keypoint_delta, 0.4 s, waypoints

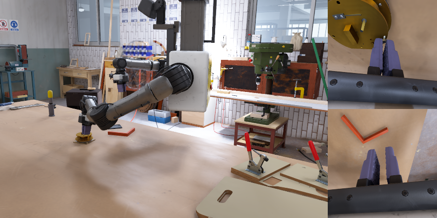R -270 293 1849, 7 100 -4, 53 0 85, 14. L -432 489 1546, -11 99 -12, 77 1 -64, 5. Base. Camera 557, 0 22 98, 100 -1 0

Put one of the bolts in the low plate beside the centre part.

R500500500 L500502500503499497496499503 B500500500
